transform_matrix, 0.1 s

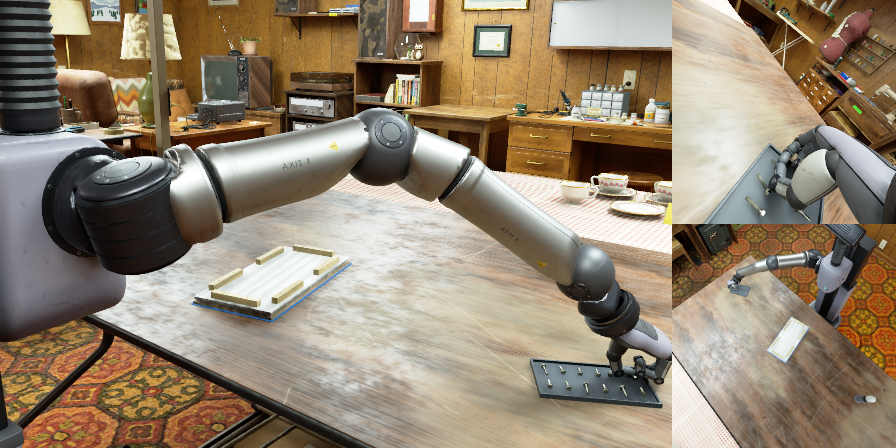R 561 -544 2, 21 13 -97, 53 -85 0, 0, tips 14 33 90, 16 45 91, 5 37 59, -8 34 53. Base. Camera -302 -706 438, 76 59 -27, 62 -79 1
matrix: 0.824 0.528 0.207 0.561 0.512 -0.849 0.127 -0.544 0.243 0.001 -0.970 0.002; gripper: 0.000; thumb: 0.014 0.033 0.090; index: 0.016 0.045 0.091; middle: 0.005 0.037 0.059; ring: -0.008 0.034 0.053
base: 0.000 0.000 0.000

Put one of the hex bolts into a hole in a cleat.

matrix: 0.786 0.593 0.176 0.560 0.579 -0.805 0.128 -0.542 0.218 0.002 -0.976 0.009; thumb: 0.014 0.035 0.089; index: 0.016 0.044 0.091; middle: 0.005 0.037 0.060
